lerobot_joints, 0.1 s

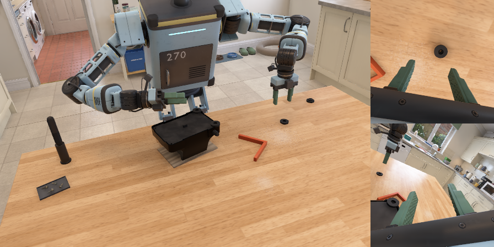R joints 42 58 -38 121 134 -22 -120, 449 -126 1046, 37 93 0, 65 -27 71, 56. L joints 80 74 -75 121 -104 83 47, 379 364 895, 0 1 -100, 0 100 1, 62. Torso joints 460. Base. Camera 1404 -366 1550, -82 21 -53, 29 95 -7
{"right_j1.pos": 42.2, "right_j2.pos": 57.5, "right_j3.pos": -38.1, "right_j4.pos": 121.3, "right_j5.pos": 134.3, "right_j6.pos": -22.4, "right_j7.pos": -119.6, "right_grip.pos": 51, "left_j1.pos": 80.4, "left_j2.pos": 74.0, "left_j3.pos": -74.8, "left_j4.pos": 121.5, "left_j5.pos": -103.6, "left_j6.pos": 83.3, "left_j7.pos": 47.4, "left_grip.pos": 57, "t1.pos": 460.5, "forward.pos": 0.0, "left.pos": 0.0, "turn_left.pos": 0.0}

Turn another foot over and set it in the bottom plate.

{"right_j1.pos": 42.3, "right_j2.pos": 57.5, "right_j3.pos": -38.1, "right_j4.pos": 121.3, "right_j5.pos": 134.3, "right_j6.pos": -22.3, "right_j7.pos": -119.6, "right_grip.pos": 51, "left_j1.pos": 77.4, "left_j2.pos": 81.2, "left_j3.pos": -74.1, "left_j4.pos": 119.7, "left_j5.pos": -102.3, "left_j6.pos": 78.7, "left_j7.pos": 51.7, "left_grip.pos": 57, "t1.pos": 460.5, "forward.pos": 0.0, "left.pos": 0.1, "turn_left.pos": 0.0}
